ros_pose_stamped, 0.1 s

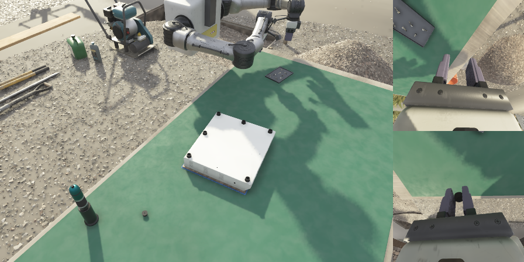R 356 131 125, 0 0 -100, 17 -99 0, 18. L 460 299 157, 1 0 -100, -34 94 0, 36. Base. Camera 890 -1240 878, -41 58 -70, 82 57 -1
right_pose: {position: {x: 0.3560, y: 0.1314, z: 0.1247}, orientation: {x: 0.996, y: 0.085, z: -0.001, w: 0.002}}
right_gripper: {position: 0.0179}
left_pose: {position: {x: 0.4597, y: 0.2995, z: 0.1572}, orientation: {x: -0.174, y: 0.985, z: 0.001, w: 0.003}}
left_gripper: {position: 0.0364}
base: {forward: 0.0000, left: 0.0000, turn_left: 0.000}

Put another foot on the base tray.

right_pose: {position: {x: 0.3559, y: 0.1314, z: 0.1247}, orientation: {x: 0.996, y: 0.084, z: -0.001, w: 0.002}}
right_gripper: {position: 0.0000}
base: {forward: 0.0033, left: -0.0001, turn_left: -0.008}
